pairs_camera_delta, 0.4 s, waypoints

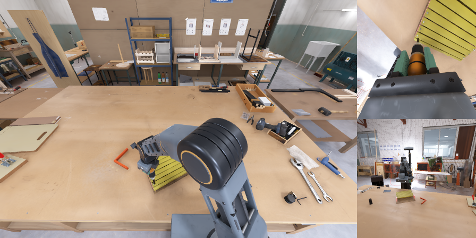R -149 243 648, -15 71 69, 43 -58 69, 35. Base. Camera 1620, 0 -76 -65

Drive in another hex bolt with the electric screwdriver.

position x=-9 y=+3 z=+6 rotation rx=+0.0 ry=+0.3 rz=-0.4 grip=-10
